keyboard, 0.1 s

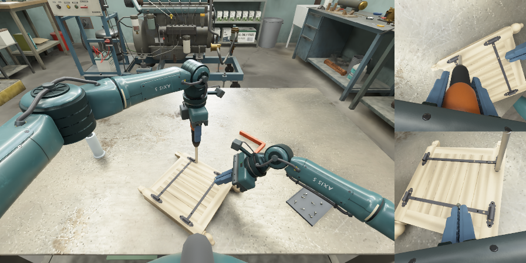R 72 511 345, -69 71 12, 19 2 98, 2. L -5 404 454, 1 100 1, 26 0 -96, 37. Base. Head 0 41. Camera 588, 0 66 76, 100 0 0

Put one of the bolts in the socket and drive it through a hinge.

R> a13 f5 w2 x2 L> x10
